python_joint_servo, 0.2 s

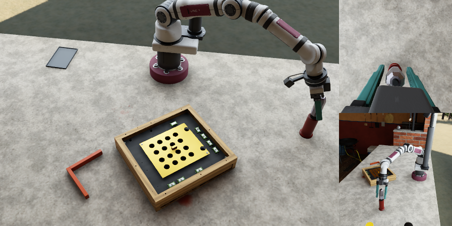R joints -60 60 49 -5 62 -48, 278 562 128, 1 36 -93, 100 -7 -1, 52. Camera 1135 170 966, -67 -10 -73, -15 99 0
arm.servo_j([-1.048, 1.041, 0.853, -0.090, 1.083, -0.846])
arm.gripper.move(0.052)

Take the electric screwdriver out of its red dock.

arm.gripper.move(0.012)
